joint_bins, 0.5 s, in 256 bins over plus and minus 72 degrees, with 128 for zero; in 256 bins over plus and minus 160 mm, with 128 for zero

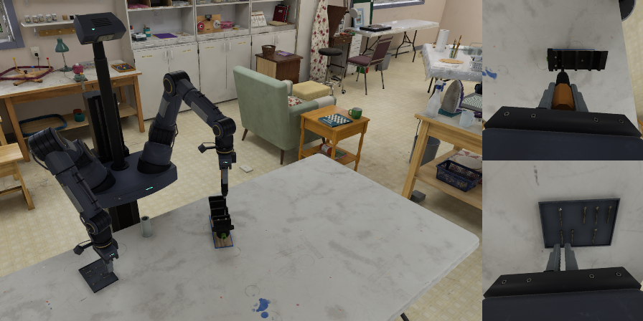R joints 8 50 0 102 -40 32 -73, 464 -241 42, 0 0 -100, -99 -16 0, 8. L joints -26 36 -39 77 1 71 53, 533 249 303, 0 0 -100, -86 50 0, 28. Torso joints 548. Base. Camera 1550 -423 1081, -70 52 -50, 59 81 1

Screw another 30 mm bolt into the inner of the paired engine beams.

129 133 126 126 126 124 128 21 128 128 128 128 128 128 128 0 128 128 128 128
